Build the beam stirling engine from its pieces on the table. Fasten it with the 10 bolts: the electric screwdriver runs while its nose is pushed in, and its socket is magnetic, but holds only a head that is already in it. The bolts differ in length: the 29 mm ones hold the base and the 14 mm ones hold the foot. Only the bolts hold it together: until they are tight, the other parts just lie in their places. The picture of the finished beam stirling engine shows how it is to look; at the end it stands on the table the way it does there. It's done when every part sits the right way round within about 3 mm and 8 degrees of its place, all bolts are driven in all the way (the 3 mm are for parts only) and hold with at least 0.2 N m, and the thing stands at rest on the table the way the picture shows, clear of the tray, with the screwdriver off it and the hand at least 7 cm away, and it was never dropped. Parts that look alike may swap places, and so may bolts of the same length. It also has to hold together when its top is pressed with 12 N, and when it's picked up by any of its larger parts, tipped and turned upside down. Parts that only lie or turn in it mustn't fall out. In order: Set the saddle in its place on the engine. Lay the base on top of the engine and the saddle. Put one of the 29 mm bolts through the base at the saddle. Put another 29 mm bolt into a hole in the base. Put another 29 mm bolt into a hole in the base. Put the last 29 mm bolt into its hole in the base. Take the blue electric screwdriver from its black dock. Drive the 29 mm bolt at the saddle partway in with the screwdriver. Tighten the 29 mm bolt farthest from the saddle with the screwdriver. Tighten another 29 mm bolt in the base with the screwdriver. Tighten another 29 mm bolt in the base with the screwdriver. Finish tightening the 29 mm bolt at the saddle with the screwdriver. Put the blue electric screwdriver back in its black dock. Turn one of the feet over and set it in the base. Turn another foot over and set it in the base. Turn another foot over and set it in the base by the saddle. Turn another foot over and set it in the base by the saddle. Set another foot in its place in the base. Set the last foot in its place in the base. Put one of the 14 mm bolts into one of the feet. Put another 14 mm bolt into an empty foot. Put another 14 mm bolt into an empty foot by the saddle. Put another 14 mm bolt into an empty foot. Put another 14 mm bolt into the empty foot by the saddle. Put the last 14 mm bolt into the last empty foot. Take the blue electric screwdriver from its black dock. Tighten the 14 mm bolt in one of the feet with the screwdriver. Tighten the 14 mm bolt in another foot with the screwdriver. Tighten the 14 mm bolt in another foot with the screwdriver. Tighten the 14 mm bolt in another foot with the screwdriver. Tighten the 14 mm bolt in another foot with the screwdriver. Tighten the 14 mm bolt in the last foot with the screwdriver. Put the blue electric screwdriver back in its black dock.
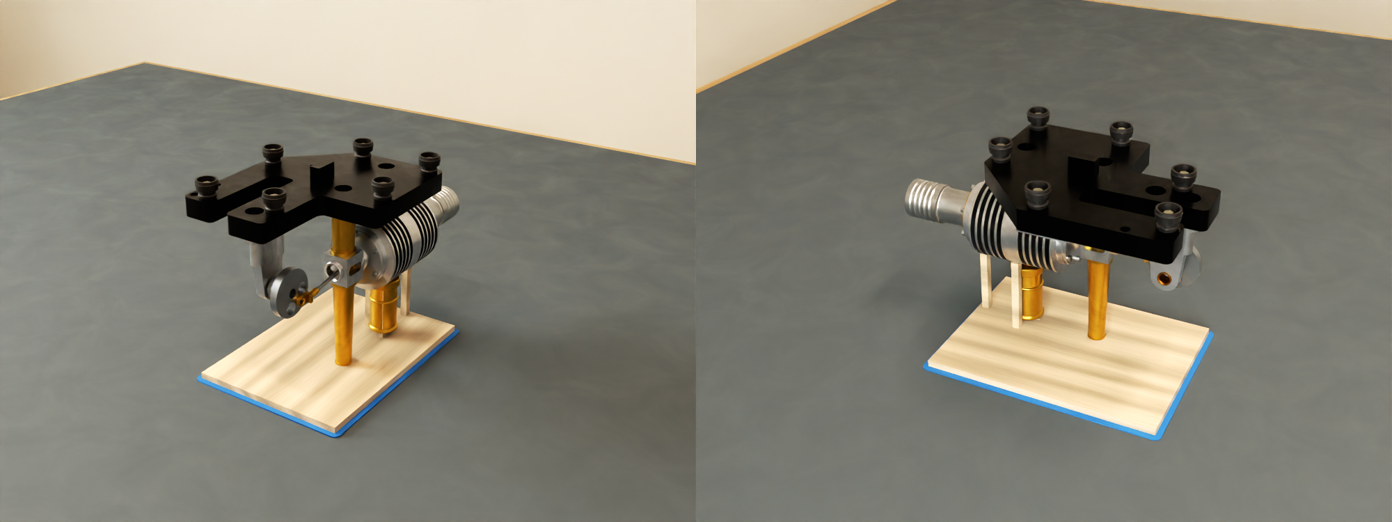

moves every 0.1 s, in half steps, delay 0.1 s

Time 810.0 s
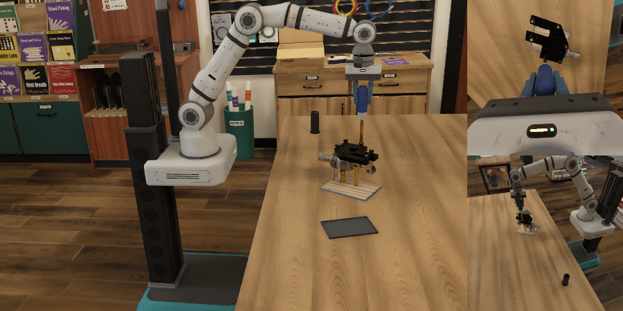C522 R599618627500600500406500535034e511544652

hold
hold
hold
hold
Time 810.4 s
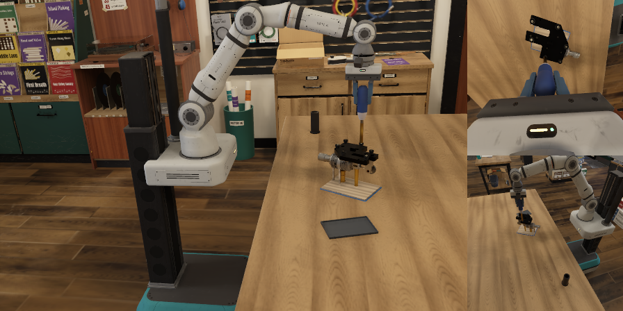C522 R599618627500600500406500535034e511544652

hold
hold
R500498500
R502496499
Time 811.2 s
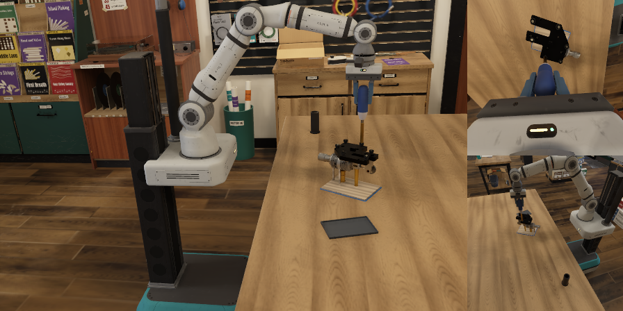C522 R600617627500600500406500535034e511545652

hold
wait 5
R500502500
R500506500
R500508500
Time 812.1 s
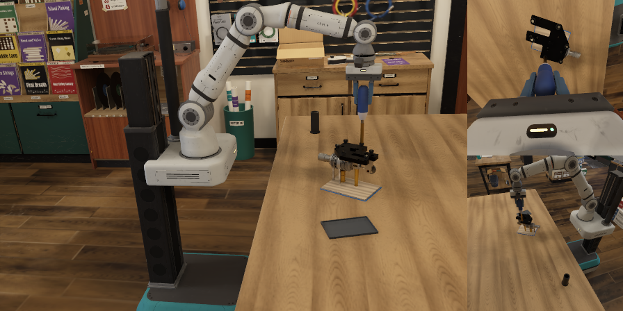C522 R600618627500600500406500535034e511545652

R500512500
hold
R500506500
R500506500
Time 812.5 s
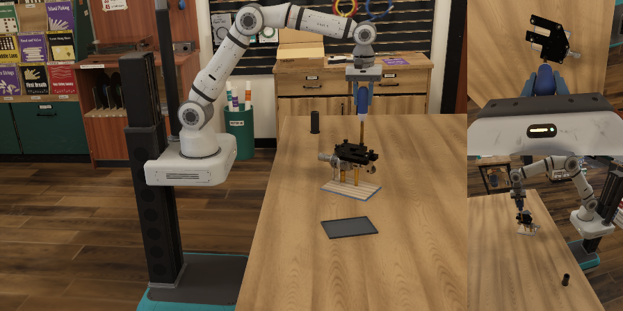C522 R600619627500600500406500535034e512545651

hold
R500508500
hold
hold
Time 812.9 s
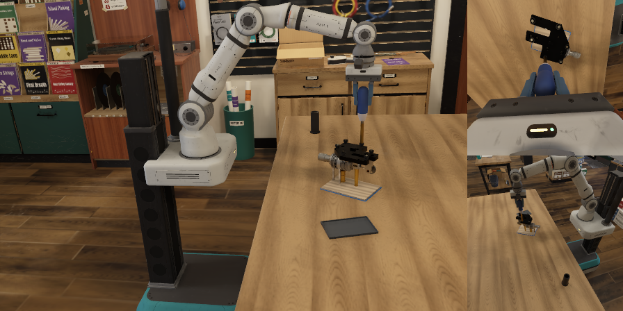C522 R600619627500600500406500535034e512545652

R500508500
hold
hold
hold
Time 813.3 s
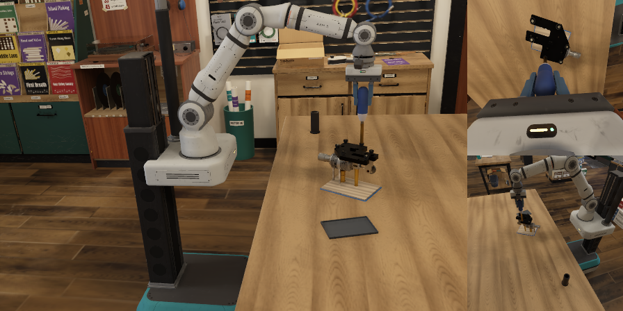C522 R600619627500600500406500534034e512545652

R500508500
hold
hold
R500508500
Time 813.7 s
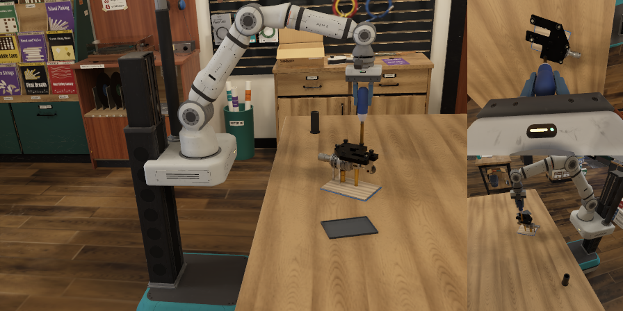C522 R600619627500600500406501534034e512545652

hold
hold
R500508500
hold
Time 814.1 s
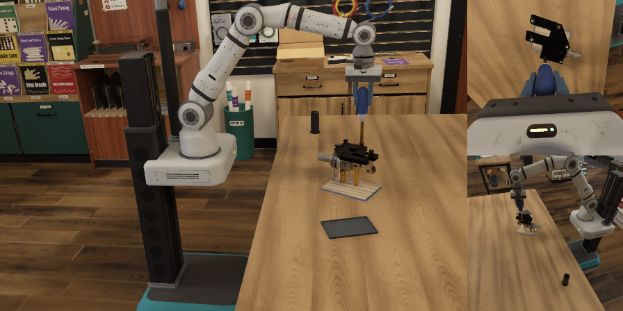C522 R600619627501600500406501534034e511545652

hold
R500508500
hold
R500510500
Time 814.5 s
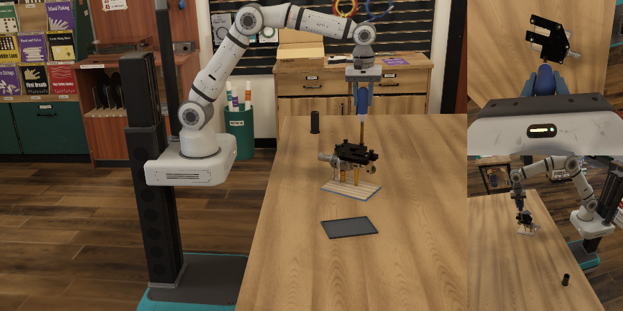C522 R600619627501600500406501534034e512545652

hold
R500508500
hold
hold
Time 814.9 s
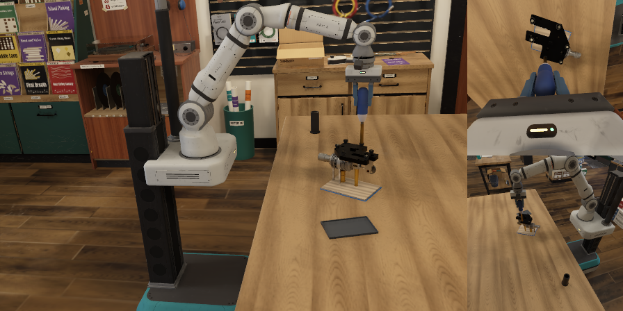C522 R600619627501600500406501534034e512545652

hold
hold
hold
hold
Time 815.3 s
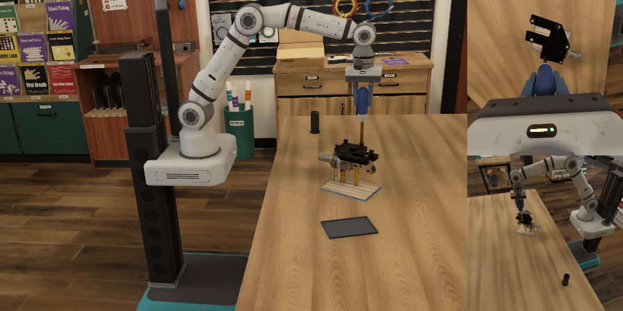C522 R600619627501600500406501534034e512545652

hold
hold
R500508500
hold
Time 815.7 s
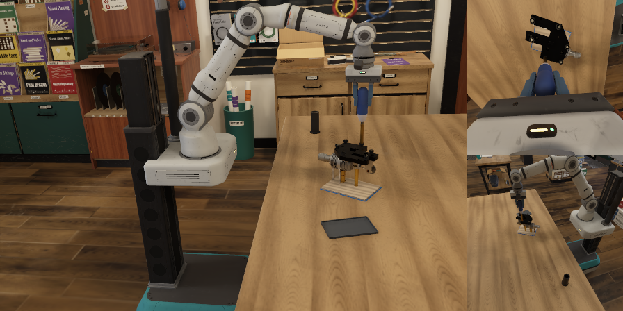C522 R600619627501600500406501534034e512545652

hold
R500508500
hold
R500510500
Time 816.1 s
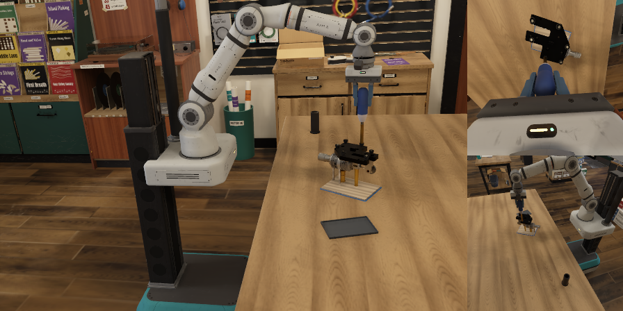C522 R600619627501600500406501534034e512545652

hold
R500508500
hold
R500508500
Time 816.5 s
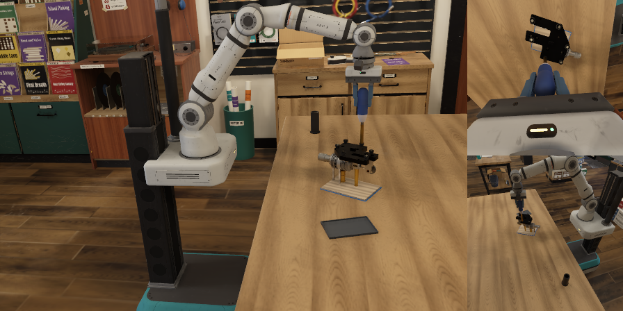C522 R600620627500600500406501534034e512545652

hold
hold
hold
R500510500
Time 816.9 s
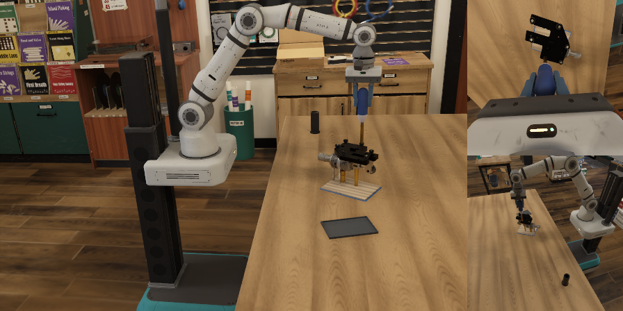C522 R600620627500600500406501534034e512545652

hold
R500508500
hold
hold
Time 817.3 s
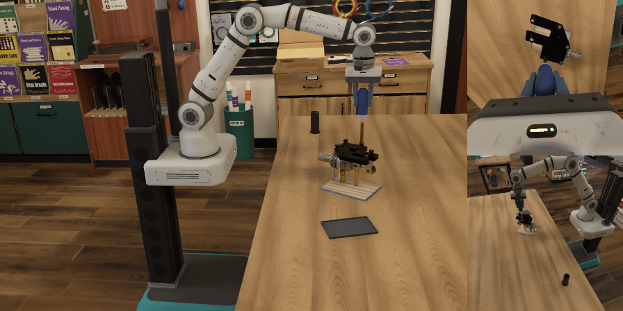C522 R600620627501600500406501534034e512545652

hold
hold
hold
hold
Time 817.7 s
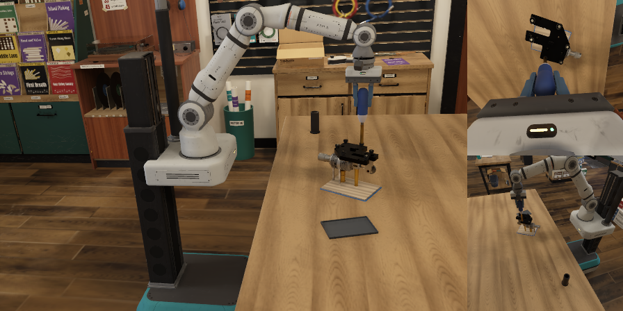C522 R600620627500600500406501534034e512545652

hold
hold
hold
hold
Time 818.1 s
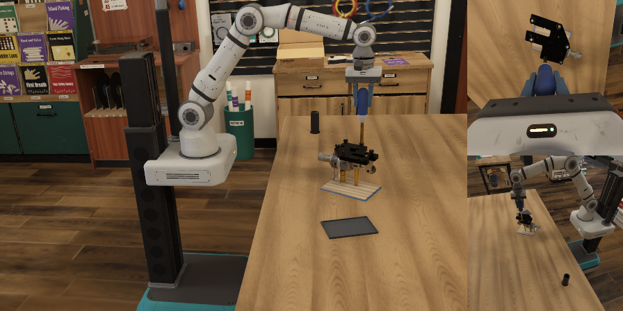C522 R600620627500600500406501534034e512545652

hold
R500500500
R500490500
R500484500
